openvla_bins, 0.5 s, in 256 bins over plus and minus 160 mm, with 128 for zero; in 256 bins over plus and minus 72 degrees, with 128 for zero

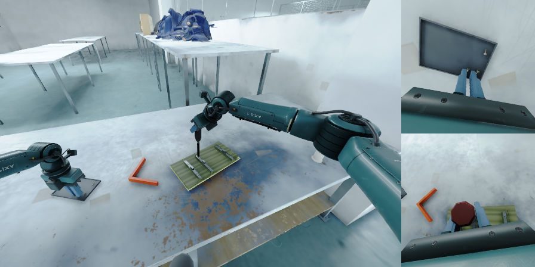R -20 -22 654, -45 37 81, 71 -41 58, 30. L -482 230 588, 0 82 57, 99 6 -8, 9. Base. Camera 1309, 0 -82 -57

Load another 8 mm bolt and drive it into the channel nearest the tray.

127 131 131 128 128 128 2 127 132 131 128 130 130 22 128 128 128
